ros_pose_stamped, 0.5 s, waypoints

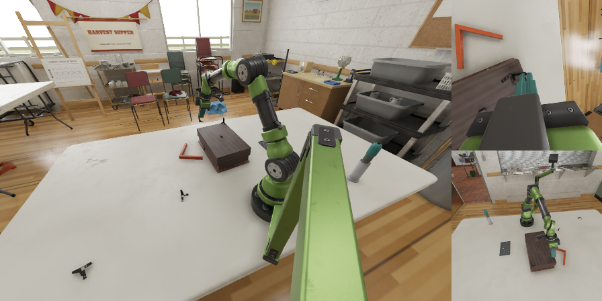R 489 -280 190, 37 -15 -92, 61 -70 36, 3. Camera 16 421 561, 33 -73 -60, -91 -41 0
pose: {position: {x: 0.4893, y: -0.2796, z: 0.1898}, orientation: {x: 0.911, y: 0.359, z: 0.149, w: 0.141}}
gripper: {position: 0.0026}

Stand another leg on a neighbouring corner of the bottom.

pose: {position: {x: 0.4998, y: -0.2766, z: 0.1592}, orientation: {x: 0.871, y: 0.423, z: 0.154, w: 0.197}}
gripper: {position: 0.0000}
